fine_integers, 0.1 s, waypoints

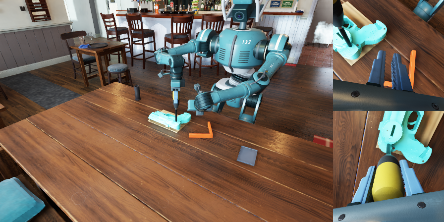R 493 -156 959, 0 -1 -100, -86 -50 0, 37. L 488 -30 932, -61 -47 -64, -57 82 -5, 12. Base. Camera 1279 373 1443, -69 -52 -51, -59 80 -3
49301,-15574,95887,27176,-15639,56,3686,48779,-3023,93232,6590,-21953,3807,1166,0,0,0

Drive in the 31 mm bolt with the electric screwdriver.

49301,-15574,96232,27292,-15727,13,0,48811,-3026,93218,6474,-21999,3845,1166,-1,35,0
